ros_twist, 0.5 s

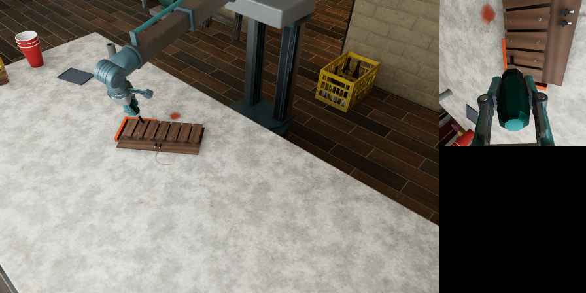R 926 157 148, -38 -27 -89, 71 53 -46, 33. Base. Camera 1465 1122 936, -52 -51 -68, -70 72 0

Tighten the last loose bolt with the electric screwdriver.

twist: {linear: {x: 0.002, y: 0.001, z: 0.009}, angular: {x: 0.00, y: 0.00, z: 0.00}}
gripper: {position: 0.015}
cmd_vel: {linear: {x: 0.000, y: 0.000}, angular: {z: 0.000}}
